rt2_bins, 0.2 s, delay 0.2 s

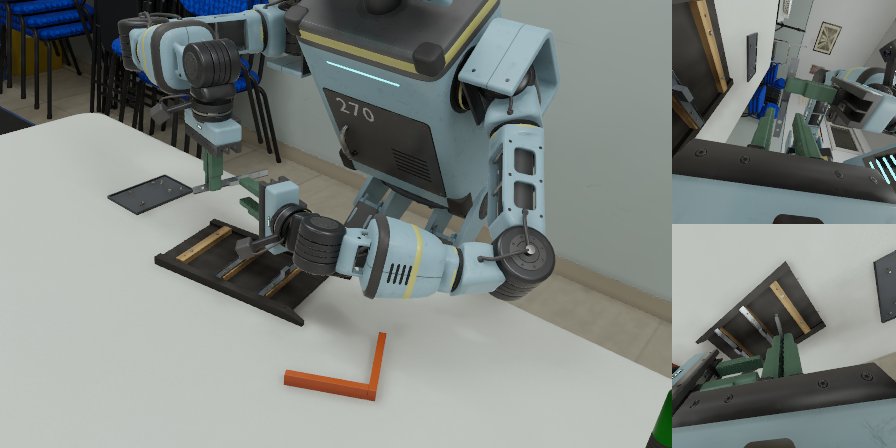R 488 -64 911, -1 0 -100, -24 -97 0, 3. L 467 -2 906, -24 -97 -5, -1 -5 100, 26. Base. Camera 1208 744 1461, -69 -52 -50, -63 77 8

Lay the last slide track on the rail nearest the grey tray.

0 128 128 128 128 128 128 255 127 120 128 128 130 128 194 128 128 128
